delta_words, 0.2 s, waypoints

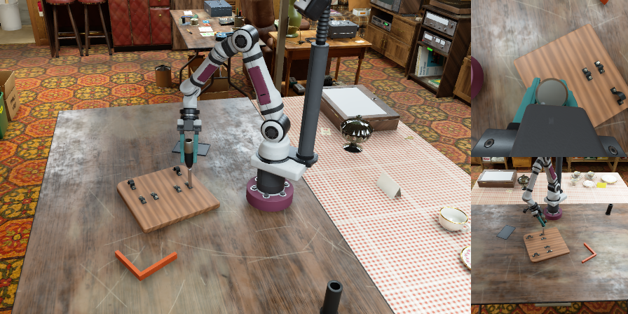R -138 782 1247, 0 87 -49, -100 1 1, 32. Camera 932, 2 52 85, 100 -3 0

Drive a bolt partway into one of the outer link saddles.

R left 1 down 2 near 1 tipleft 1 close 32
